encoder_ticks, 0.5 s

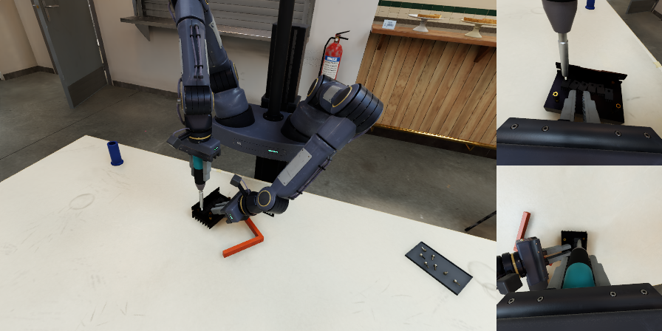R joints -22 40 -7 99 -21 48 42, 470 -91 935, 2 0 -100, -18 -98 -1, 33. L joints 8 71 12 90 39 37 43, 454 -45 796, -14 -81 -57, -98 18 0, 11. Torso joints 542. Base. Camera 1037 223 1420, -78 -24 -57, -33 94 6
1793,2504,1970,3175,1813,2590,2528,33,2142,2860,2186,3071,2488,2471,2541,11,542,0,0,2048

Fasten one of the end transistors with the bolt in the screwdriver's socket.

1795,2506,1968,3185,1810,2578,2529,0,2141,2861,2185,3071,2488,2469,2541,11,542,0,0,2048
